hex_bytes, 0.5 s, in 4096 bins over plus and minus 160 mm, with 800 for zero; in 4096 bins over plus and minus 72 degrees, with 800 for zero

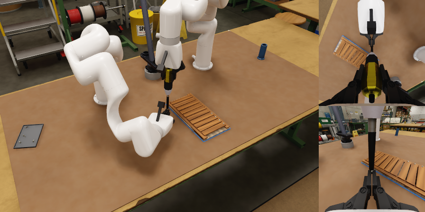R 24 806 921, 33 19 93, 94 0 -33, 2. L 34 606 941, -1 100 1, -94 -2 35, 33. Camera 900, 0 64 77, 100 1 0

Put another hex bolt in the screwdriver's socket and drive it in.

8107FB801800800800FFF8068117FA8027F89FFFFF
